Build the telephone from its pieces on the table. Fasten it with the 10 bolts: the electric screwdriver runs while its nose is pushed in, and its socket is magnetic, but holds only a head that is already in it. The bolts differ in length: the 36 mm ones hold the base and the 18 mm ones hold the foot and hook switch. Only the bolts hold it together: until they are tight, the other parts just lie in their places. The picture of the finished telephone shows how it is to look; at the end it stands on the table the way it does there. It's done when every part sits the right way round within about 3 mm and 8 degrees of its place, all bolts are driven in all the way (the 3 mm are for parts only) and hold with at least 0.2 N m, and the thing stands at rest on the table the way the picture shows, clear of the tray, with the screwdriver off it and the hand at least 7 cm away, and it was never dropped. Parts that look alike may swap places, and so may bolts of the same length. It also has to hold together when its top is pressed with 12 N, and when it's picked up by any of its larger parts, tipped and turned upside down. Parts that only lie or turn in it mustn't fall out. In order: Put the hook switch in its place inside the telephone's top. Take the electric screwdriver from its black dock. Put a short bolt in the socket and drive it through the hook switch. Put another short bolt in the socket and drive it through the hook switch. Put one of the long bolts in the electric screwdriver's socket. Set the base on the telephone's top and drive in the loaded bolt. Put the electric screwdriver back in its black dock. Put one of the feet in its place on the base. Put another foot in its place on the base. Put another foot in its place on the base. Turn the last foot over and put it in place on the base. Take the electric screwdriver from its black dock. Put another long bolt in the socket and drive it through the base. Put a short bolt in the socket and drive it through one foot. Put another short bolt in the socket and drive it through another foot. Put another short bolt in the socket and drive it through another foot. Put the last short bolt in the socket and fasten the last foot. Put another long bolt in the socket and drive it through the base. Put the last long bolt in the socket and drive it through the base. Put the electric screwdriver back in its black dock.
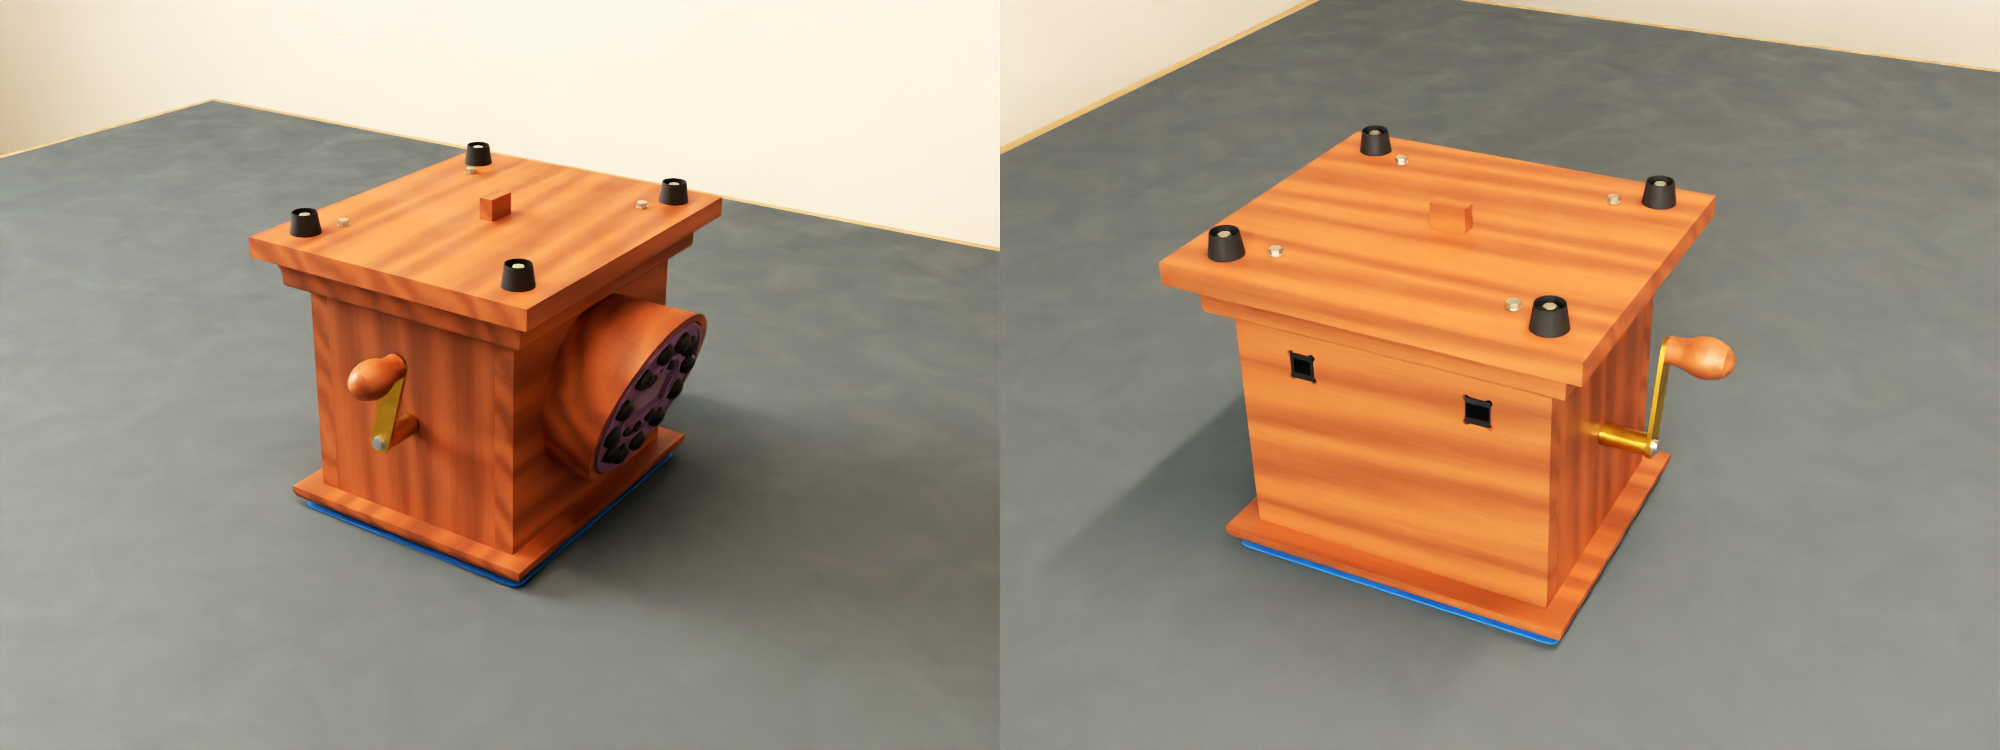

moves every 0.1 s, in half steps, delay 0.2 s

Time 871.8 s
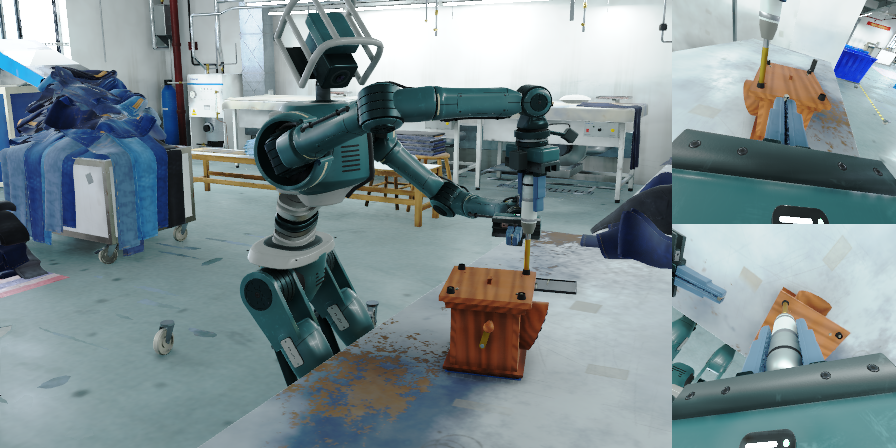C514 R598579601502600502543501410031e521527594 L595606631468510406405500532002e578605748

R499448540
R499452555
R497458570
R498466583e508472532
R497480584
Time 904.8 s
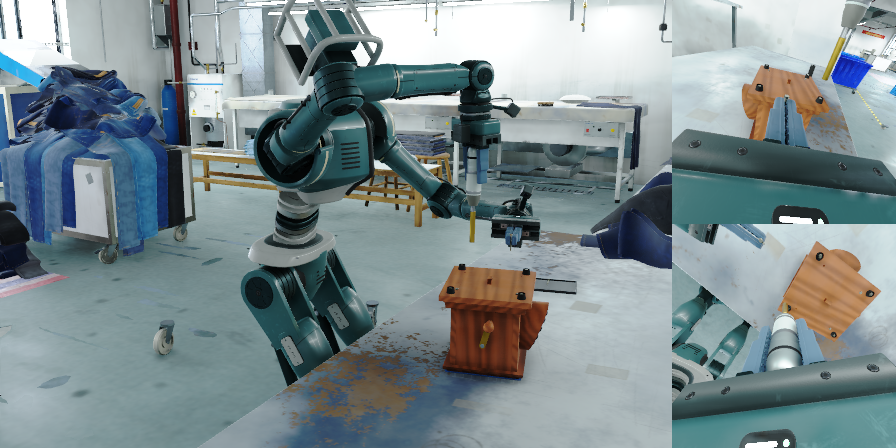C514 R573567615502600501543501410031e501517585 L595605631468505406405500532002e576606747

R570484547e565490558
R562490544
R554500538
R540508527
R528514516500500500500
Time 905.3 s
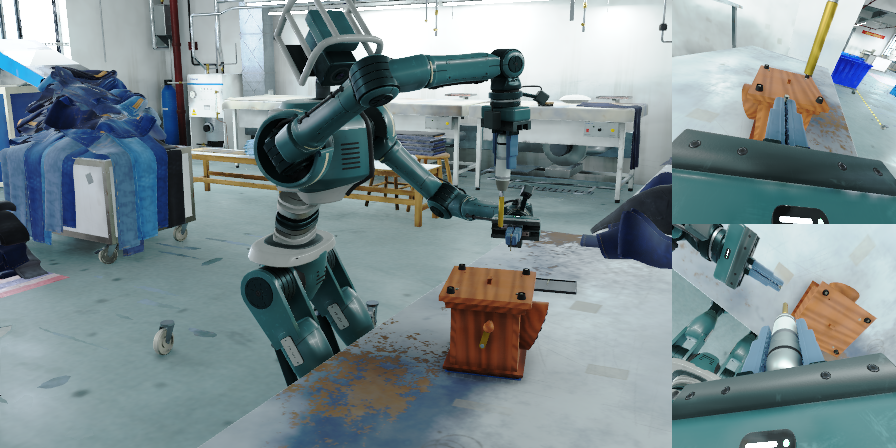C514 R591563628501600501543501410031e518514599 L595605631468505406405500532002e576606747

R516514508
R507510504
R503504502
hold
hold
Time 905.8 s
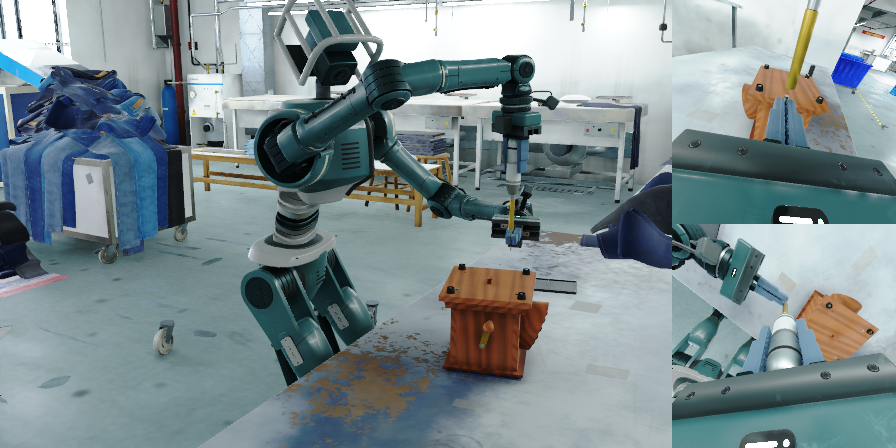C514 R597566631501600501543501410031e525517604 L595605631468505406405500532002e576606747

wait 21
R499502502
R499508502
R502512501
R503512499
R502514501
